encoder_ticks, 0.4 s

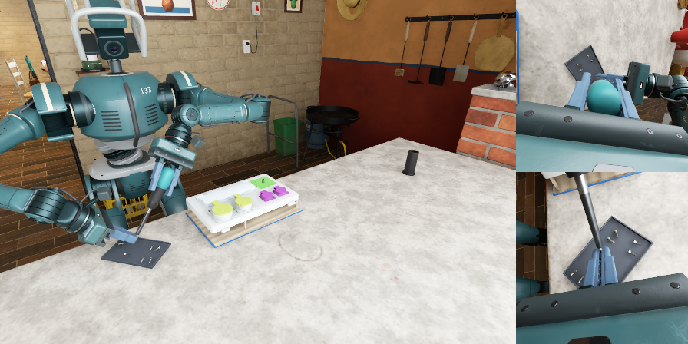R joints 70 54 -82 98 -65 56 -61, 464 -129 49, 0 70 -72, 100 1 0, 2. L joints 85 31 -81 111 -109 59 -94, 471 -34 165, 35 -56 -75, -8 -82 57, 34. Torso joints 290. Base. Camera 1163 -209 530, -74 51 -43, 57 82 -1
2841,2659,1113,3162,1305,2682,1359,2,3013,2401,1124,3314,810,2720,976,34,290,0,0,2048

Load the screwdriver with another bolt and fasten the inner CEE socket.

2839,2659,1116,3161,1309,2679,1355,16,3014,2400,1123,3314,809,2721,979,0,290,0,0,2048
